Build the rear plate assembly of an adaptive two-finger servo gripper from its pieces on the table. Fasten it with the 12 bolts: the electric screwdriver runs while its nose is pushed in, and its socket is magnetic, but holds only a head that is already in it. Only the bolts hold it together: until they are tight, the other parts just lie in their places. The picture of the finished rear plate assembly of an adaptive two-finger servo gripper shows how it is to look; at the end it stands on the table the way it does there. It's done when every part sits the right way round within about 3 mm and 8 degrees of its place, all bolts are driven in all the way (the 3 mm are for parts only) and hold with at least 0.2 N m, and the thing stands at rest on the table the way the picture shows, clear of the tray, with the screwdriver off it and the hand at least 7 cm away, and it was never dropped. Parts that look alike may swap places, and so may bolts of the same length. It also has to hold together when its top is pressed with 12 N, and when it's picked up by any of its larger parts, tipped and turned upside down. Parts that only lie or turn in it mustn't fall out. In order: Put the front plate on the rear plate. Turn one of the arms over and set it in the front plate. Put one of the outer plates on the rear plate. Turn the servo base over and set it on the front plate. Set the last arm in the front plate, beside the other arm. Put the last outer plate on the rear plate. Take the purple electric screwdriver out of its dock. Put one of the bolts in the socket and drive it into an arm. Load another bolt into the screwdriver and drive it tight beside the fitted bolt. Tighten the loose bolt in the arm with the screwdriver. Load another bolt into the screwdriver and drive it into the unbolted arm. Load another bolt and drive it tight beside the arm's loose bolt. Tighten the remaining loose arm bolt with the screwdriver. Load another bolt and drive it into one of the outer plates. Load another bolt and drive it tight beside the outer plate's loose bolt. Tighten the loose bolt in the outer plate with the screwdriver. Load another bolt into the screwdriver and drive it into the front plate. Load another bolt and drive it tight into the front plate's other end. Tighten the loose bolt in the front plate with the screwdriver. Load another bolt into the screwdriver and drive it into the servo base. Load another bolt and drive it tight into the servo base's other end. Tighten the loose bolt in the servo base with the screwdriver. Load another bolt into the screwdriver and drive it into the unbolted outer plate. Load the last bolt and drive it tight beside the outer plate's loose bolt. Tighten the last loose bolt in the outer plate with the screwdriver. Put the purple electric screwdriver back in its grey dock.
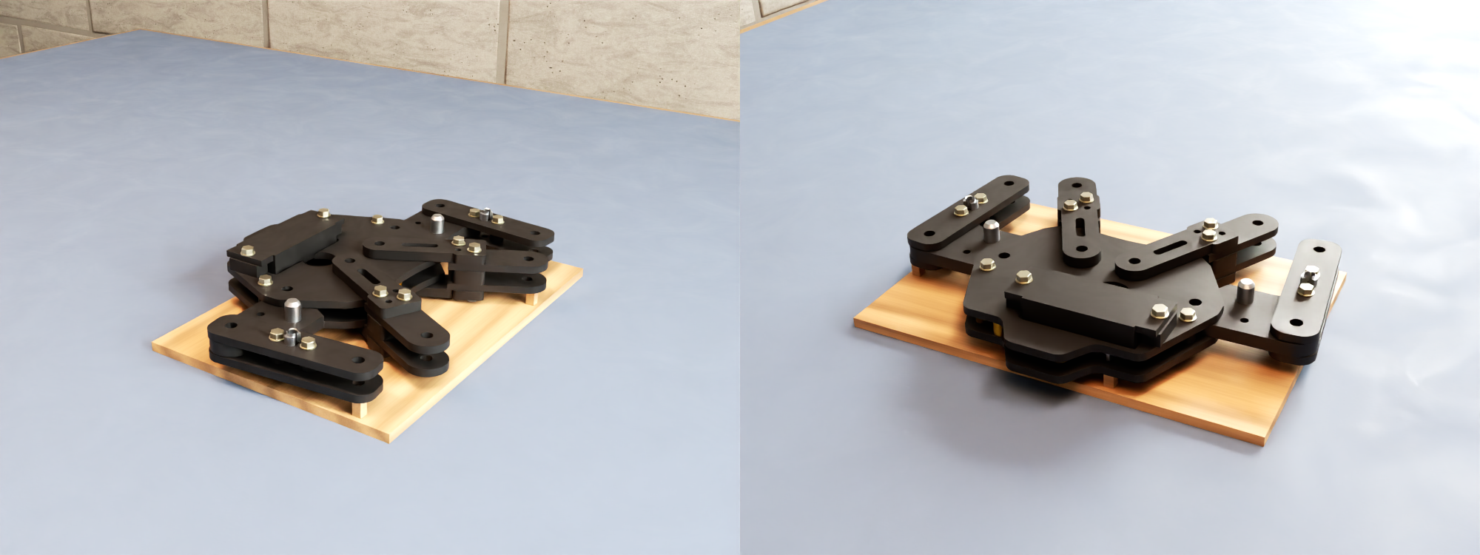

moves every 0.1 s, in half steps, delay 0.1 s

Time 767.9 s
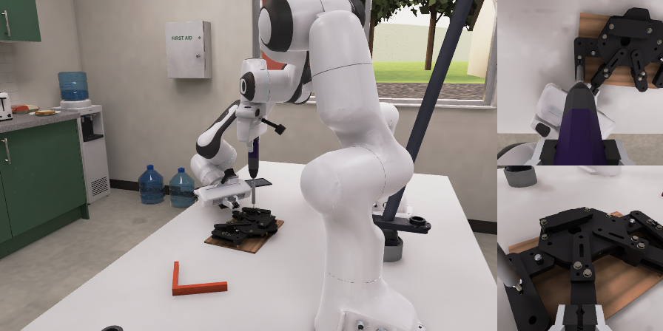C515 R486623564553537424418500443004e544523628 L501573567498600501467500406034e531481458

hold
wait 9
L500500500
R502502499 L500502500
R502504499 L502504499
R499504498
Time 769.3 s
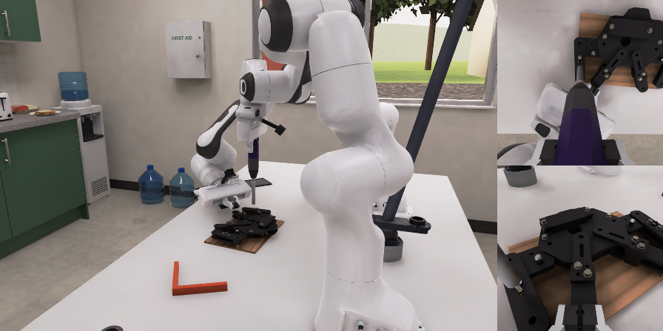C515 R487624563553537424418500443004e544523628 L501574567498600501467500406034e531481458

R499504498 L500502500
L500506500
L500508500
R500500500
L500500500
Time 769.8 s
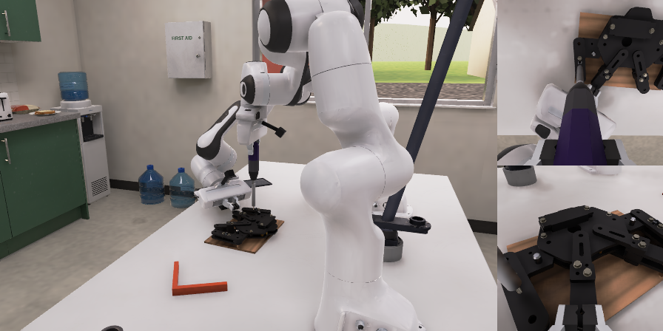C515 R486624563553537424418500443004e543523628 L502576567498600501467500406034e531482459

hold
hold
hold
hold
hold
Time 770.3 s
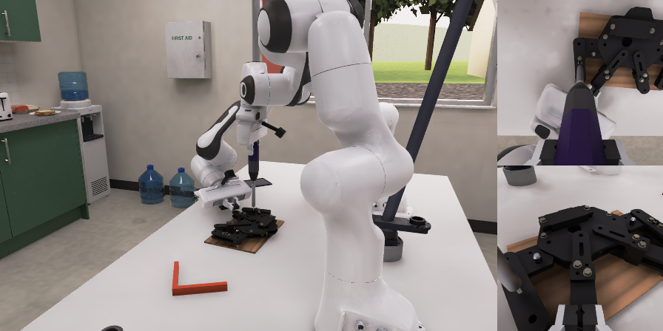C515 R487624563553537424418500443004e543523628 L502576567498600501467500406034e531482459

hold
L500500500
L500502500
L500506500
L500506500
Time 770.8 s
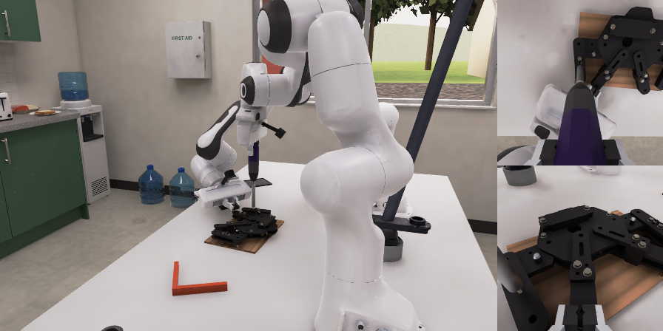C515 R487624563553537424418500443004e543523628 L502577567498600501467500406034e530482459

L500504500
L500502500
hold
hold
hold
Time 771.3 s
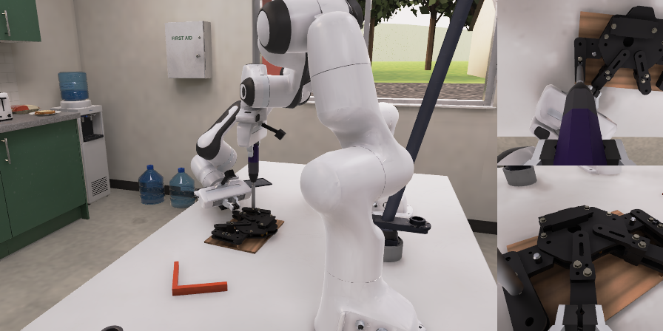C515 R486624563553537424418500443004e543523628 L501577567498600501467500406034e530482459

hold
hold
hold
hold
hold
